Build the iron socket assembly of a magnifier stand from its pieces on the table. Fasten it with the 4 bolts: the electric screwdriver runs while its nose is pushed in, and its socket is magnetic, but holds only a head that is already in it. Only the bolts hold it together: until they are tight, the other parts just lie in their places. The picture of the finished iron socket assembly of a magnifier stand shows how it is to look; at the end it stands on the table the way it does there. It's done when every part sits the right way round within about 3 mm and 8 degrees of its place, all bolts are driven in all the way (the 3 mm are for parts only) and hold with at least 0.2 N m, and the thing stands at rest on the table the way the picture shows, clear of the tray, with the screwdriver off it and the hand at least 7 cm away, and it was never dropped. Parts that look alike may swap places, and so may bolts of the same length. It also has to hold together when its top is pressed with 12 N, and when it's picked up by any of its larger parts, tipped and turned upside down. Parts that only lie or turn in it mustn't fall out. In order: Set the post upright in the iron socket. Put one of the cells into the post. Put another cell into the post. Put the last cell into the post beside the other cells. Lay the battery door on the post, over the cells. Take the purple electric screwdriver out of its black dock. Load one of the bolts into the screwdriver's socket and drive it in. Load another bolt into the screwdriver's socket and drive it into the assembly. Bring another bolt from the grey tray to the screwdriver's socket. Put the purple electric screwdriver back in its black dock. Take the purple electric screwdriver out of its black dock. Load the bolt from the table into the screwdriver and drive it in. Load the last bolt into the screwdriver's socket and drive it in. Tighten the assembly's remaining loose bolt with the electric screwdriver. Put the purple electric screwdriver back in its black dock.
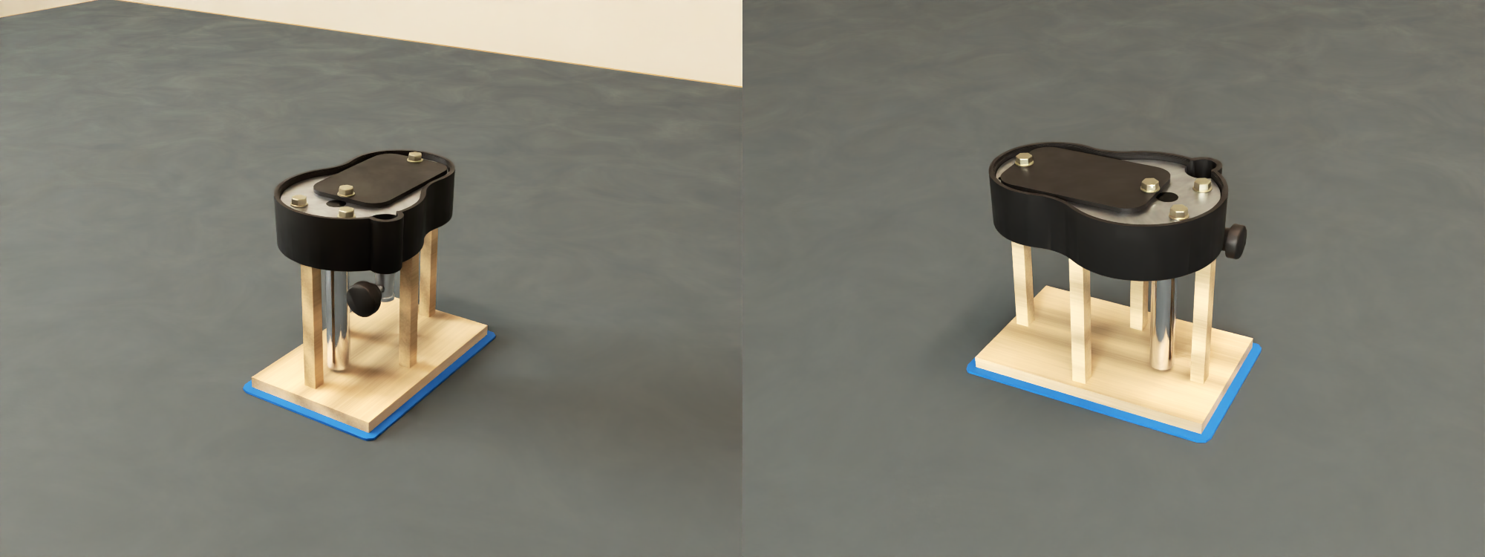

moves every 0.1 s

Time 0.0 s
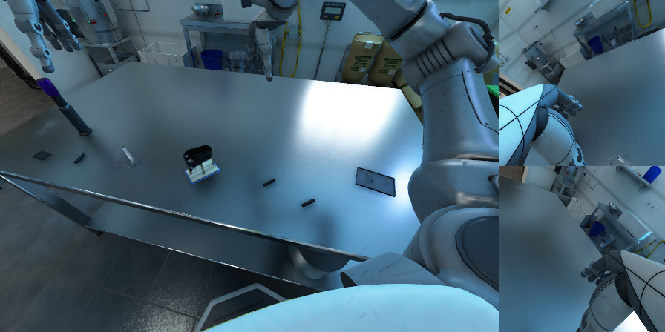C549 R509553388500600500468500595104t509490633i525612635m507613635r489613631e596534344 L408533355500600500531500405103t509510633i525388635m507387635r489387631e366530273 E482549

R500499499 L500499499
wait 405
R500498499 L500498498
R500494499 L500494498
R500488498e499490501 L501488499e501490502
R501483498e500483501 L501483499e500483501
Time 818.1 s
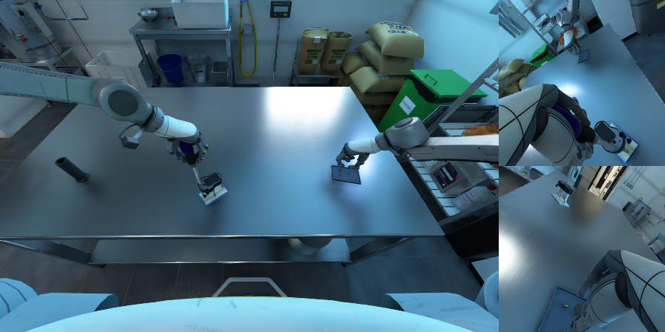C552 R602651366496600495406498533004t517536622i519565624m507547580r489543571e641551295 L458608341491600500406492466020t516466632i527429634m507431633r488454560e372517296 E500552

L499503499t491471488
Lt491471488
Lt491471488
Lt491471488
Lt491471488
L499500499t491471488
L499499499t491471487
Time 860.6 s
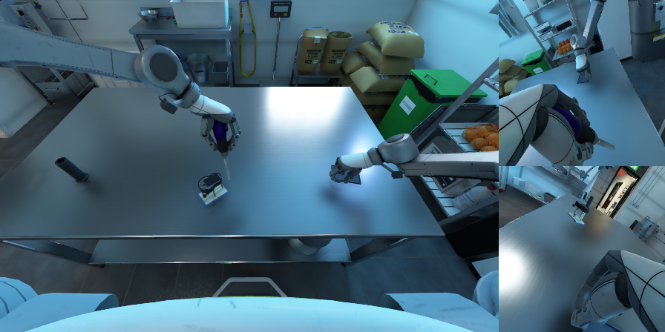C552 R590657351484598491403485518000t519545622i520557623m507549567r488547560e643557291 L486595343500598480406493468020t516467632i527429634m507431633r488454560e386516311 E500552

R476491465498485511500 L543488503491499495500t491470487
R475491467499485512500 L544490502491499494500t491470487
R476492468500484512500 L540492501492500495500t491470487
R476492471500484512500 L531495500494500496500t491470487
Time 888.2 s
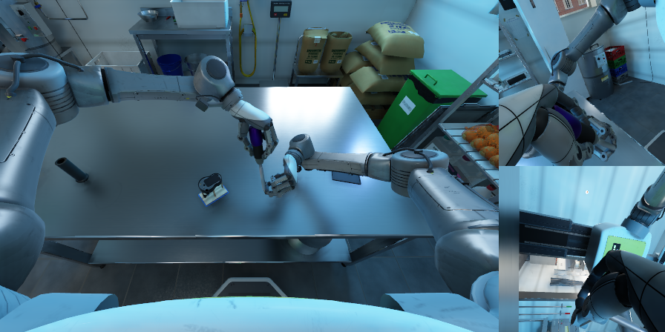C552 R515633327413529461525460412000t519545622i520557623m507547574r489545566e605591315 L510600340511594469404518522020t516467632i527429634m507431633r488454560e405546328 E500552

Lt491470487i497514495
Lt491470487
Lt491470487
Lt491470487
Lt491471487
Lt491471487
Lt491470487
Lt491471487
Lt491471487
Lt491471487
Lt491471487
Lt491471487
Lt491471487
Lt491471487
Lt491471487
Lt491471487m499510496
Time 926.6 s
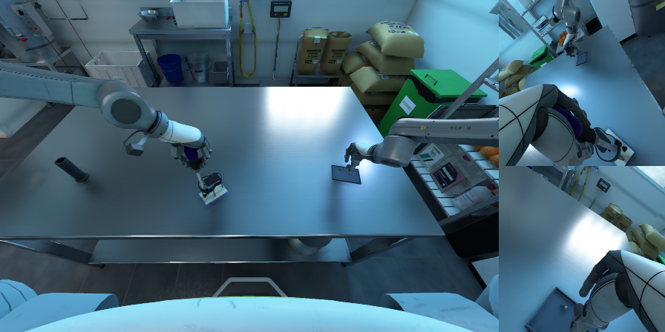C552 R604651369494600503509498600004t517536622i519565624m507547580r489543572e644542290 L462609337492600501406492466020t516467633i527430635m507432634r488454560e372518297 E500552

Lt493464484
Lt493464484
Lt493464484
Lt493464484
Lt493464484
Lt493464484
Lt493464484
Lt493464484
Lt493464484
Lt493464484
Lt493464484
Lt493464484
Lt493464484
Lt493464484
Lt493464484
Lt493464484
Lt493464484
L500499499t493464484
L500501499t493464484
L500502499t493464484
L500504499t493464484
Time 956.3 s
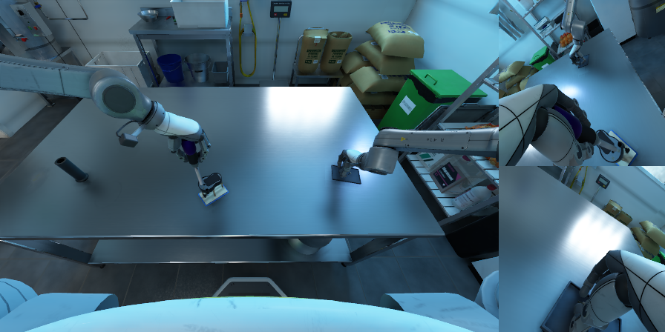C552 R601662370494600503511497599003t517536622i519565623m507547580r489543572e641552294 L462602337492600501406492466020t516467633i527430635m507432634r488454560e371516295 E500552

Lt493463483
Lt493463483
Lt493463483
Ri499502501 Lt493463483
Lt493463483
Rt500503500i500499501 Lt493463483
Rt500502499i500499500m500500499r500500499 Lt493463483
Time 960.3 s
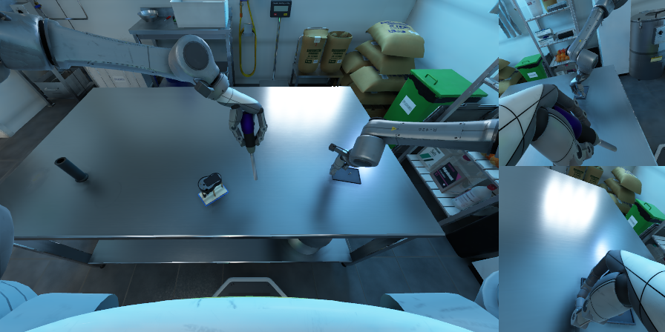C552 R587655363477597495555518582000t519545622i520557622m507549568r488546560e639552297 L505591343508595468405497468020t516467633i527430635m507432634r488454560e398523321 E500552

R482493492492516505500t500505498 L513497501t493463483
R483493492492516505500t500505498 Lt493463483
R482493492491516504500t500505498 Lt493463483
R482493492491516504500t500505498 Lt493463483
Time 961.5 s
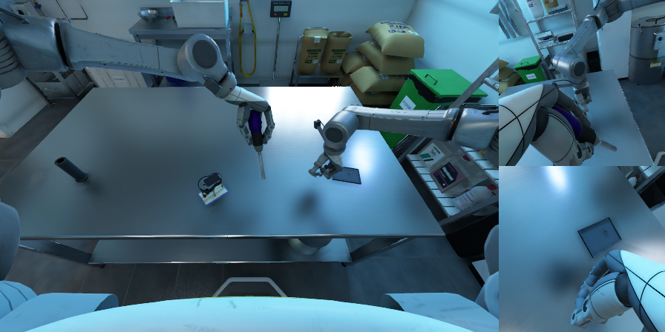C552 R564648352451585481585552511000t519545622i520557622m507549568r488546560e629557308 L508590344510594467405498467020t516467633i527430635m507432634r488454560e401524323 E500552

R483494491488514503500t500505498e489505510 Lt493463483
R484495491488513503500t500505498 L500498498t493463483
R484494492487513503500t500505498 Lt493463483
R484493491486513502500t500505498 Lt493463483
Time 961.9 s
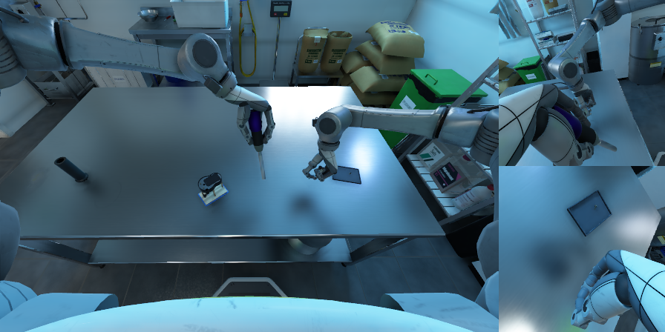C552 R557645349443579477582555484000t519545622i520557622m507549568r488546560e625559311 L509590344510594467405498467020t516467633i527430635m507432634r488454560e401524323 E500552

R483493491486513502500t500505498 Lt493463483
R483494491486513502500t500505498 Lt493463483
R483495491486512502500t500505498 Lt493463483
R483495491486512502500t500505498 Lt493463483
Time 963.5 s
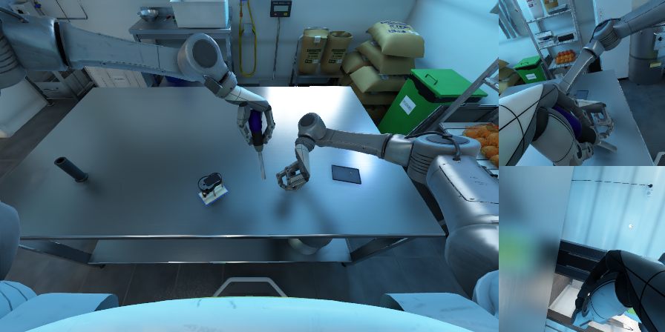C552 R528635334420548465542503409000t519545622i520556622m507549568r488546560e610581316 L509590344510594467405498467020t516467633i527430635m507432634r488454560e401524323 E500552

R482495490483507501500t500505498 Lt493463483
R482495490482507500500t500505497 Lt493463483
R483495491482506500500t500505497 Lt493463483m499515492
R483495491482506501500t500505497 Lt493464483
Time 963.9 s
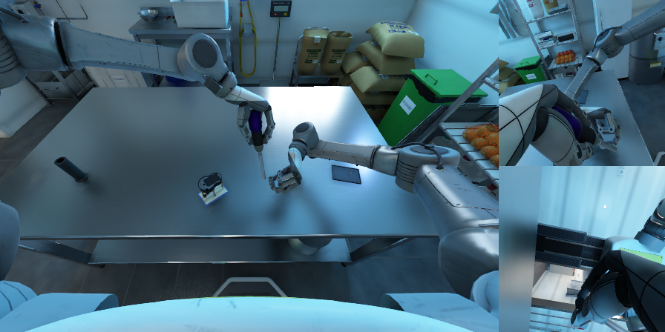C552 R520632330415536461531475408000t519545622i520556622m507549568r488546560e606589315 L509590344510594467405498467020t516467633i527430635m507432634r488454560e401524323 E500552

R486495492485506501500t500505497e492512497 Lt493464483
R489496493489504500500t500505498 Lt493463483
R494498495494502500500t500506498 Lt493464483
Rt500506498 Lt493464483
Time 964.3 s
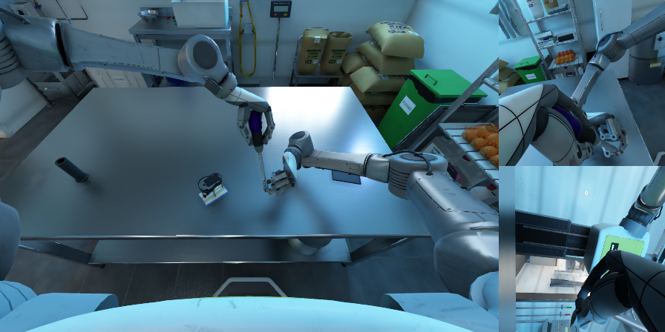C552 R515631328413530461526459412000t519545621i520556622m507549568r488546560e604593314 L509591344510594467405498467020t516467633i526430635m507432634r488454560e401525323 E500552

R500499499t500505497 Lt493464483
Rt500505497 Lt493464484
Rt500505497 Lt493464484
Rt500506498 Lt493464484
Rt500506498 Lt493464483
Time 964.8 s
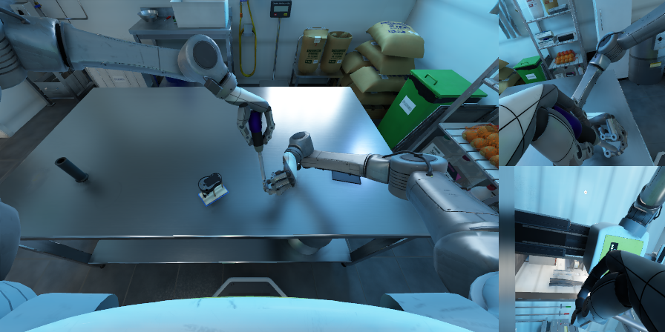C552 R515631328413529461526459412000t519545621i520556622m507549568r488546560e604593314 L509591344510594466405498467020t516467633i526430635m507432634r488454560e401525323 E500552

Rt500506498 Lt493464483
Rt500505497 Lt493464483
Rt500505497 Lt493464484
Rt500505497 Lt493464484
Rt500505497 Lt493464484
Rt500506498 Lt493464483
Rt500506498 Lt493464483
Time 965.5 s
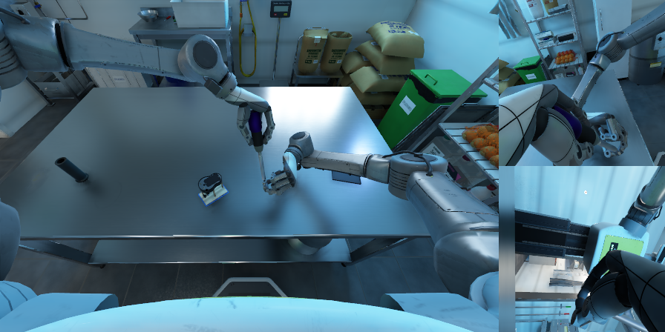C552 R515631328413529461526459412000t519545622i520556622m507549568r488546560e604593314 L509590344510594467405498467020t516467633i526430635m507432634r488454560e401525323 E500552

Rt500506498 Lt493464484
Rt500505497 Lt493464484
Rt500505497 Lt493464484
Rt500505497 Lt493464483
Rt500505498 Lt493464483
Rt500506498 Lt493464484
Rt500506498 Lt493464484
Rt500505497 Lt493464484
Rt500505497 Lt493464484
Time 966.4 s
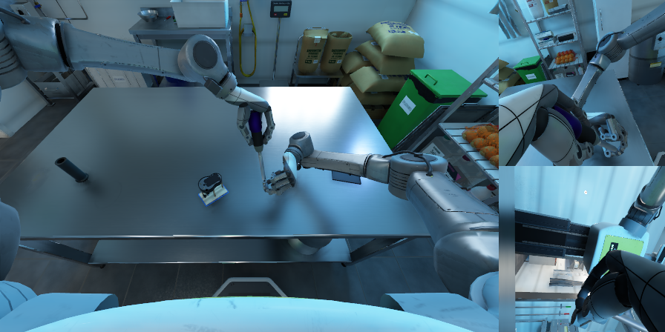C552 R515631328413529461526459412000t519545622i520556622m507549568r488546560e604593314 L509590344510594467405498467020t516467633i526430635m507432634r488454560e401525323 E500552

Rt500505497 Lt493464484
Rt500506498 Lt493464484
Rt500506498 Lt493464484
Rt500506498 Lt493464484
Rt500505497 Lt493464484
Rt500505497 Lt493464484
Rt500505497 Lt493464484
Rt500505497 Lt493464484
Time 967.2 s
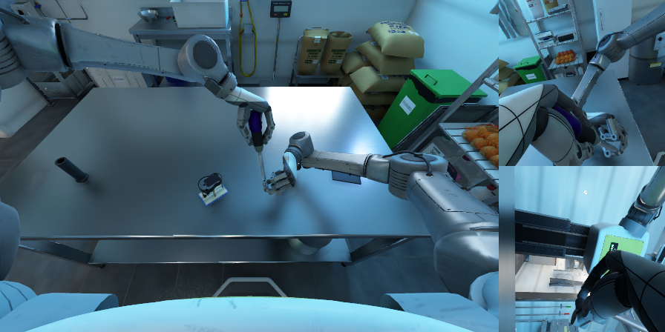C552 R515631328413529461526459412000t519545621i520556622m507549568r488546560e604593314 L509590344510594467405498467020t516467633i526430635m507432634r488454560e401525323 E500552

Rt500506498 Lt493464484
Rt500506498 Lt493464484
Rt500506498 Lt493464484
Rt500505497 Lt493464484
Rt500505497 Lt493464484
Rt500505497 Lt493464484
Rt500506498 Lt493464484
Rt500506498 Lt493464484
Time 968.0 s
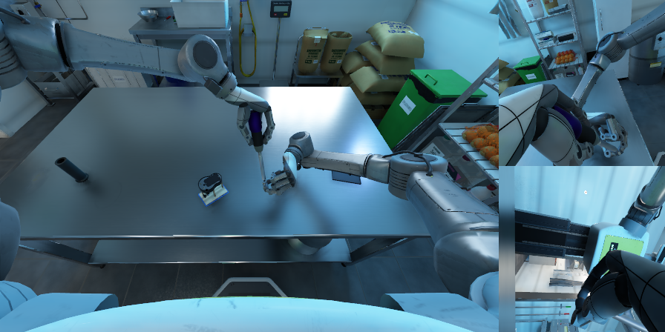C552 R515631328413529461526459412000t519545621i520556622m507549568r488546560e604593314 L509590344510594467405498467020t516467633i526430635m507432634r488454560e401525323 E500552

Rt500506498 Lt493464484
Rt500505497 Lt493464484
Rt500505497 Lt493464484
Rt500505497 Lt493464484
Rt500506497 Lt493464484
Rt500506498 Lt493464484
Rt500506498 Lt493464484
Rt500506497 Lt493464484
Rt500505497 Lt493464484
Rt500505497 Lt493464484
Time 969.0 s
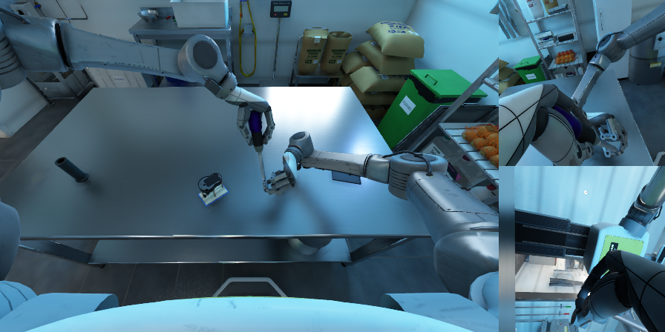C552 R515631328413529461526459412000t519545622i520556622m507549568r488546560e604593314 L509590344510594467405498467020t516467633i526430635m507432634r488454560e401525323 E500552

Rt500505497 Lt493464484
Rt500506498 Lt493464484
Rt500506498 Lt493464484
Rt500506498 Lt493464484
Rt500505497 Lt493464484
Rt500505497 Lt493464484
Rt500505497 Lt493464484
Rt500506497 Lt493464484
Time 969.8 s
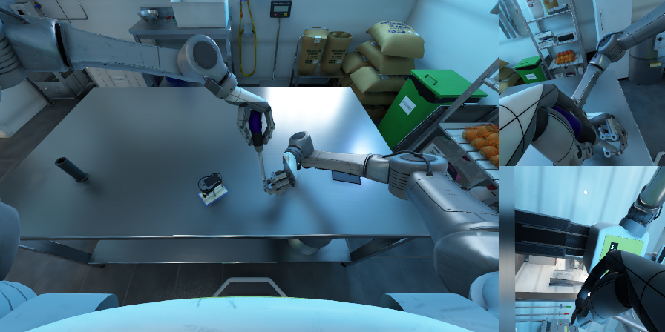C552 R515631328413529461526459412000t519545621i520556622m507549568r488546560e604593314 L509590344510594467405498467020t516467633i526430635m507432634r488454560e401525323 E500552

Rt500506498 Lt493464484
Rt500506498 Lt493464484
Rt500506498 Lt493464484
Rt500505497 Lt493464484
Rt500505497 Lt493464484
Rt500505497 Lt493464484
Rt500506497 Lt493464484
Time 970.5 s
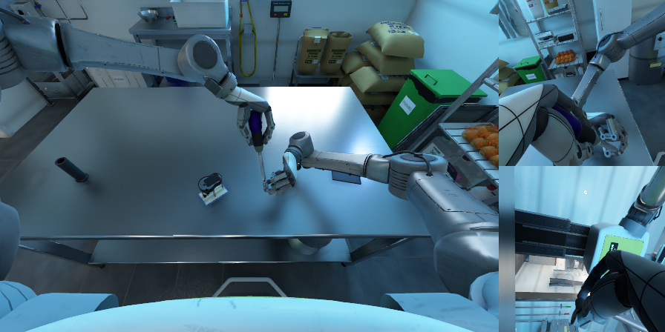C552 R515631328413529461526459412000t519545622i520556622m507549568r488546560e604593314 L509590344510594467405498467020t516467633i526430635m507432634r488454560e401525323 E500552

Rt500506498 Lt493464484
Rt500506498 Lt493464484
Rt500506497 Lt493464484
Rt500505497 Lt493464484
Rt500505497 Lt493464484
Rt500505497 Lt493464484
Rt500506498 Lt493464484
Rt500506498 Lt493464484
Rt500506498 Lt493464484
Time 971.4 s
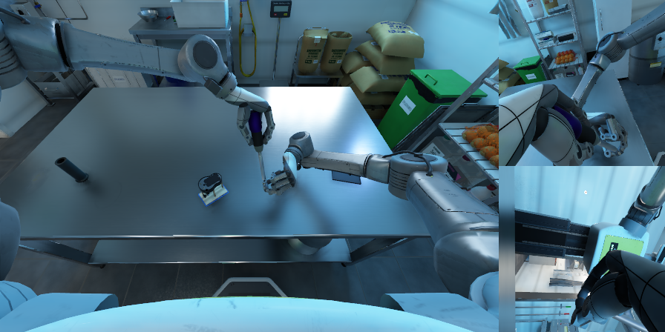C552 R515631328413529461526459412000t519545622i520556622m507549568r488546560e604593314 L509590344510594467405498467020t516467633i526430635m507432634r488454560e401525323 E500552

Rt500505497 Lt493464484
Rt500505497 Lt493464484
Rt500505497 Lt493464484
Rt500506497 Lt493464484
Rt500506498 Lt493464484
Rt500506498 Lt493464484
Rt500506498 Lt493464484
Rt500505497 Lt493464484
Rt500505497 Lt493464484
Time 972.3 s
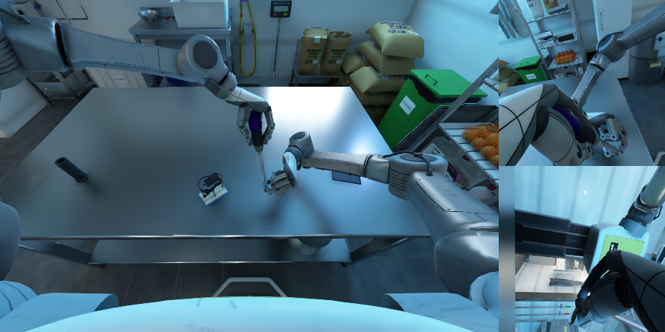C552 R515631328413529461526459412000t519546622i520556622m507549568r488546560e604593314 L509590344510594467405498467020t516467633i526430635m507432634r488454560e401525323 E500552

Rt500505497 Lt493464484
Rt500506497 Lt493464484
Rt500506498 Lt493464484
Rt500506498 Lt493464484
Rt500506497 Lt493464484
Rt500505497 Lt493464484
Rt500505497 Lt493464484
Rt500506497 Lt493464484
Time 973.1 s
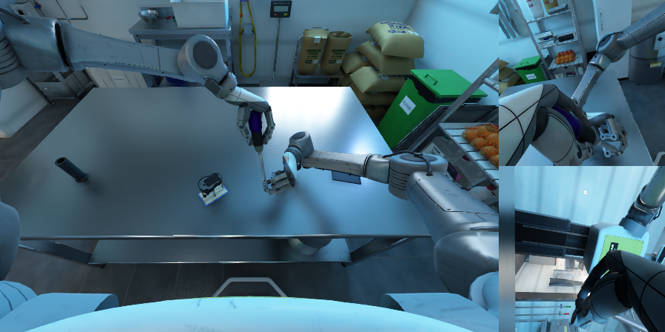C552 R515631328413529461526459412000t519545621i520556622m507549568r488546560e604593314 L509590344510594467405498467020t516467633i526430635m507432634r488454560e401525323 E500552

Rt500506498i501496499 Lt493464484
Rt500506498 Lt493464484
Rt499506497 Lt493464484
Rt500506497i500496498 Lt493464484
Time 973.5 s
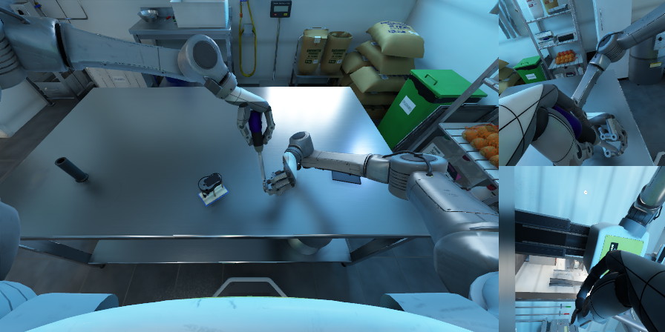C552 R515631328413529461526459412000t519545622i521556623m507549568r488546560e604593314 L509590344510594467405498467020t516467633i526430635m507432634r488454560e401525323 E500552

Rt500506497 Lt493464484
Rt500506497 Lt493464484
Rt500506497 Lt493464484
Rt500506497 Lt493464484
Rt500506497 Lt493464484
Rt500506497 Lt493464484
Rt500506497 Lt493464484
Rt500506497 Lt493464484
Rt500506497 Lt493464484
Rt500506497 Lt493464484
Rt500506497 Lt493464484
Rt500506497 Lt493464484
Rt500506497 Lt493464484
Rt500506497 Lt493464484
Rt500506497 Lt493464484
Rt500506497 Lt493464484
Rt500506497 Lt493464484
Rt500506497 Lt493464484
Rt500506497 Lt493464484
Rt500506497 Lt493464484
Rt500506497 Lt493464484
Rt500506497 Lt493464484
Rt500506496 Lt493464484
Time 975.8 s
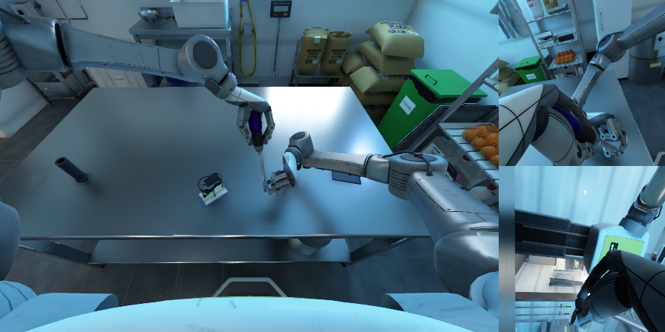C552 R515631328413529461526459412000t519545622i520556623m507549568r488546560e604593314 L509590344510594467405498467020t516467633i526430635m507432634r488454560e401525323 E500552

Rt500506496 Lt493464484
Rt500506497 Lt493464484
Rt500506497i501497499 Lt493464484
Rt500506497 Lt493464484
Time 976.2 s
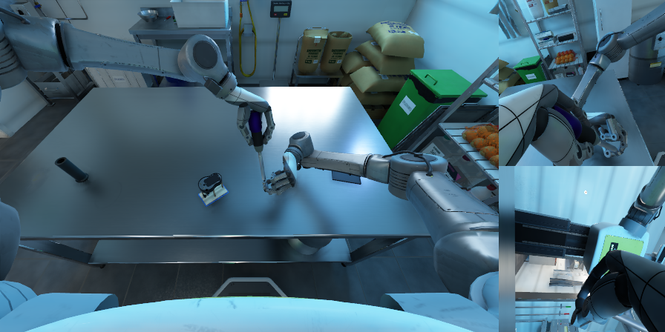C552 R515631328413529461526459412000t519545622i520556622m507549568r488546560e604593314 L509590344510594467405498467020t516467633i526430635m507432634r488454560e401525323 E500552

Rt499506497 Lt493464484
Rt500506497i500497499 Lt493464484
Rt500506497 Lt493464484
Rt500506497 Lt493464484
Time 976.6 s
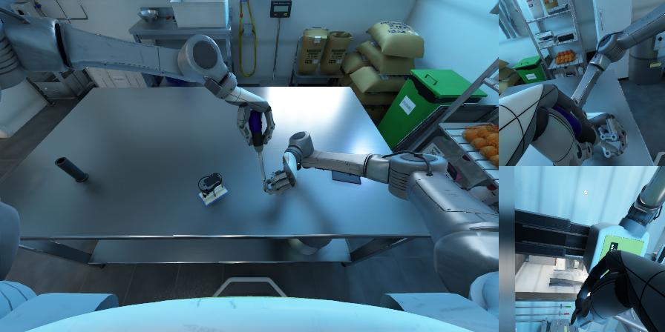C552 R515631328413529461526459412000t519545622i520556622m507549568r488546560e604593314 L509590344510594467405498467020t516467633i526430635m507432634r488454560e401525323 E500552

Rt500507497 Lt493464484
Rt500507497 Lt493464484
Rt500507497 Lt493464484
Rt500506497 Lt493464484
Rt500506497 Lt493464484
Rt500506497 Lt493464484
Rt500506497 Lt493464484
Rt500506497 Lt493464484
Rt500506497 Lt493464484
Rt500506497 Lt493464484
Rt500506497 Lt493464484
Rt500506497 Lt493464484
Rt500506497 Lt493464484
Rt500506497 Lt493464484
Rt500506497 Lt493464484
Rt500506497 Lt493464484
Rt500506497 Lt493464484
Rt500506497 Lt493464484
Rt500506497 Lt493464484
Rt500506497 Lt493464484
Rt500506497 Lt493464484
Rt500506497 Lt493464484
Rt500506497 Lt493464484
Rt500506497 Lt493464484
Rt500506497 Lt493464484
Rt500506497 Lt493464484
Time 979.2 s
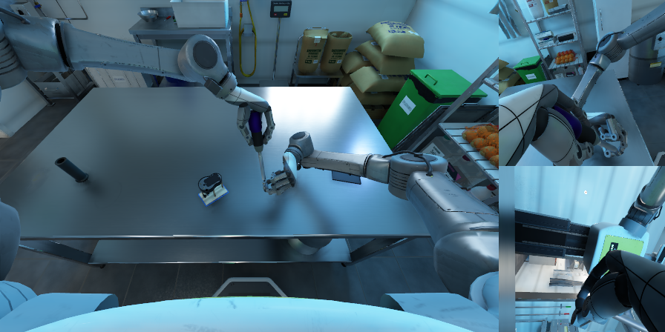C552 R515631328413529461526459412000t519545622i520556623m507549568r488546560e604593314 L509590344510594467405498467020t516467633i526430635m507432634r488454560e401525323 E500552

Rt500506497 Lt493464484m500515493
Rt500506497 Lt493464484
Rt500506497 Lt493464484
Rt500506497 Lt493464483m499514493
Rt500506497 Lt493464483
Rt500506497 Lt493464484
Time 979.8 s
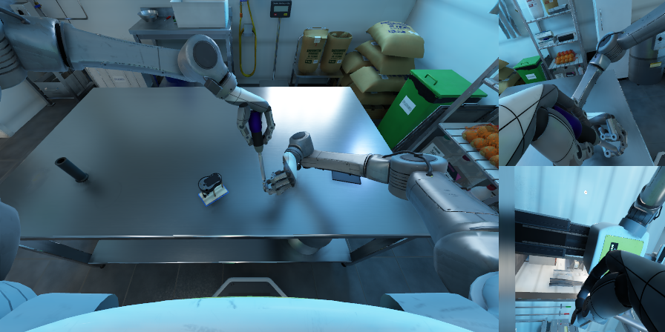C552 R515631328413529461526459412000t519545622i520556623m507549568r488546560e604593314 L509590344510594467405498467020t516467633i527430635m508432634r488454560e401525323 E500552

Rt500506497 Lt493464484
Rt500506497 Lt493464484m499515493
Rt500506497 Lt493464484
Rt500506497 Lt493464484
Rt500506497 Lt493464484
Rt500506497 Lt493464484
Rt500506497 Lt493464484
Rt500506497 Lt493464484
Rt500506497 Lt493464484
Rt500506497 Lt493464484
Rt500506497 Lt493464484
Rt500506497 Lt493464484
Rt500506497 Lt493464484
Rt500506497 Lt493464484
Rt500506497 Lt493464484
Rt500506497 Lt493464484
Rt500506497 Lt493464484
Rt500506497 Lt493464484
Rt500506497 Lt493464484
Rt500506497 Lt493464484
Rt500506497 Lt493464484
Rt500506497 Lt493464484
Rt500506497 Lt493464484
Rt500506497 Lt493464484
Rt500506497 Lt493464484
Rt500507497 Lt493464484
Rt500507497 Lt493464484
Rt500506497 Lt494464484
Rt500506496 Lt494464484
Rt500506496 Lt494464484
Rt500506497 Lt494464484
Rt500507497 Lt494464484
Rt500507497 Lt494464484
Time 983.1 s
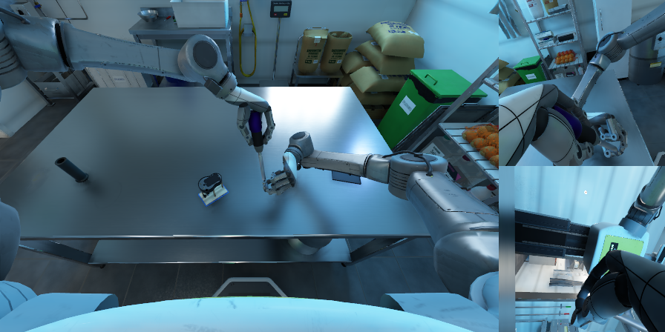C552 R515631328413529461526459412000t519545622i520556623m507549568r488546560e604593314 L509590344510594467405498467020t516467633i527430635m508432634r488454560e401525323 E500552

Rt500507497 Lt494464484
Rt500507497 Lt494464484
Rt500506497 L499499499500501499500t494464484
Rt500506496 L499500499500504498500t494464484
Rt500506496 L499501499501507497500t494464484
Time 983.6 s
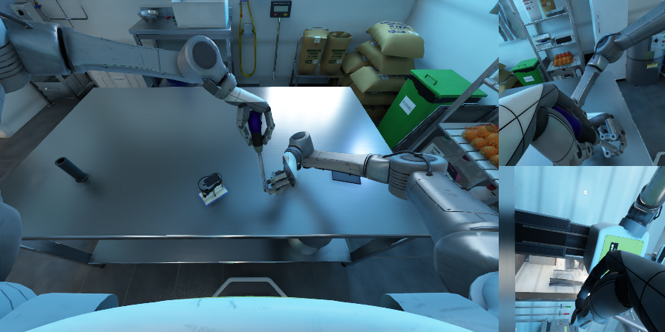C552 R515631328413529461526459412000t519545622i520556623m507549568r488546560e604593314 L508591344510594466404500471020t516467633i527430635m508432634r488454560e400526323 E500552

Rt500506497 L499501498502510496500t494464484
Rt499507497 L499501498503512495500t494464484
Rt499507497 L499502498503513495500t494464484
Rt500507497 L499501498502512495500t494464484
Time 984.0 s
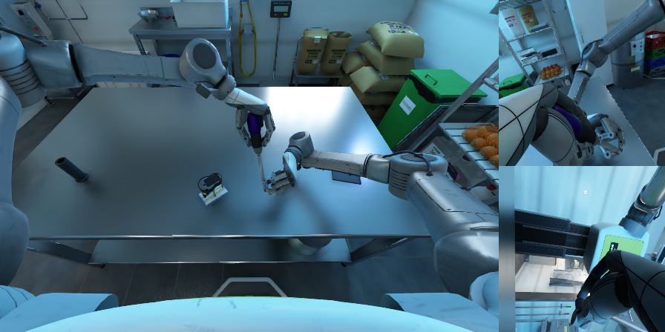C552 R515631328413529461526459412000t519545622i520556623m507549568r488546560e604593314 L508592343511594468401508489020t516467633i527430635m508432634r488454560e400534324 E500552

Rt500507497 L499500498502509496500t494464484m498515492
Rt500507497 L499500498501505498500t494464484
Rt500506497 L500499498500502499500t494464484
Rt500506496 Lt494464484m500516492
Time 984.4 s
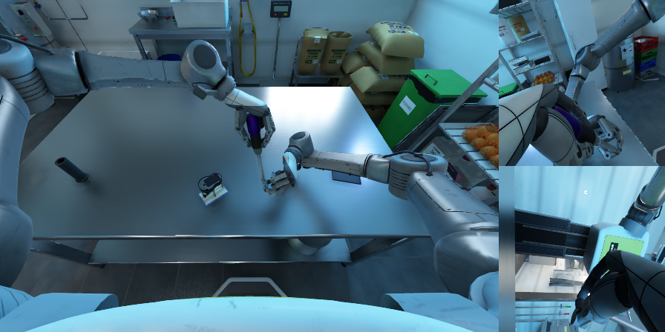C552 R515631328413529461526459412000t519545622i520556623m507549568r488546560e604593314 L508592343512594468401511496020t516467633i526430635m506432634r488454560e400538325 E500552

Rt500506496 Lt494464484
Rt500506497 Lt494464484
Rt499507497 Lt494464484
Rt499507497 Lt494464484m499515493
Rt499507497 Lt494464484
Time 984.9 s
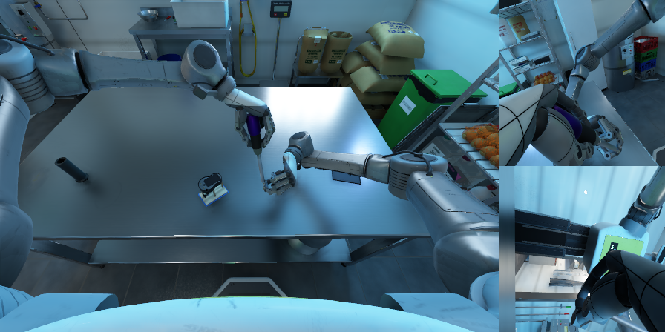C552 R515631328413529461526459412000t519545622i520556623m507549568r488546560e604593314 L508593343512594468401511496020t516467633i527430635m507432634r488454560e400538325 E500552

Rt500507497 Lt494464484m499515492
Rt500507497 Lt494464484
Rt500506496 Lt494464484
Rt500506496 Lt494464484
Rt500506496 Lt494464484
Rt499507497 Lt494464484
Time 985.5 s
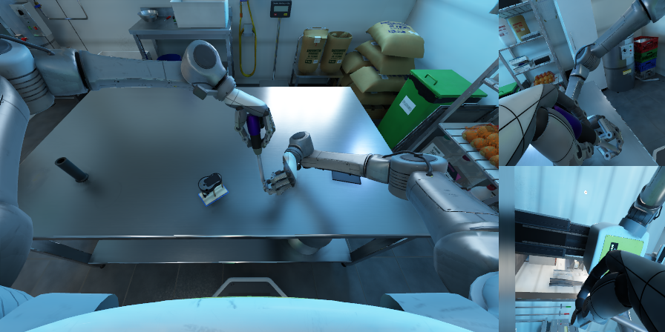C552 R515631328413529461526459412000t519545622i520556622m507549568r488546560e604593314 L508593343512594468401511496020t516467633i527430635m508432634r488454560e400538325 E500552

Rt499507497 Lt494464484
Rt499507497 Lt494464484
Rt499507497 Lt494464484
Rt499507497 Lt494464484
Rt499507497 Lt494464484
Rt500506496 Lt494464484
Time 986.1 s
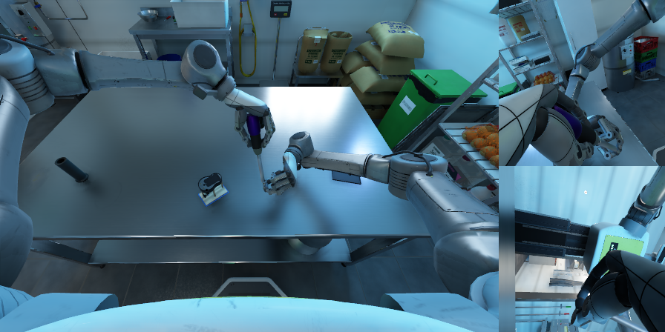C552 R515631328413529461526459412000t519545622i520556623m507549568r488546560e604593314 L508593343512594468401511496020t516467633i527430635m508432634r488454560e400538325 E500552

Rt500506496 Lt494464484
Rt499506496 Lt494464484
Rt499507497 Lt494464484
Rt499507497i500498499 Lt494464484
